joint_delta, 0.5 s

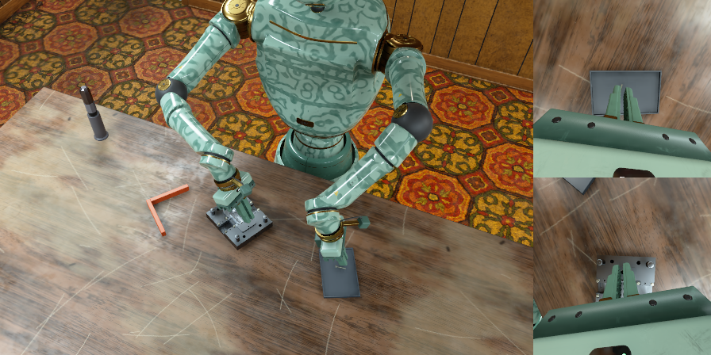R joints 81 22 -77 84 102 -82 4, 561 -9 74, 8 42 -91, 98 -20 -1, 6. L joints 117 21 -140 78 129 -80 173, 570 272 51, -7 32 -95, 97 23 1, 7. Torso joints 244. Base. Camera 1304 406 1279, -57 -27 -77, -41 91 -2

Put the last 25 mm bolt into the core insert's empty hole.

R503501500503501498503494 L495486483492503514494501 T498 B500500500
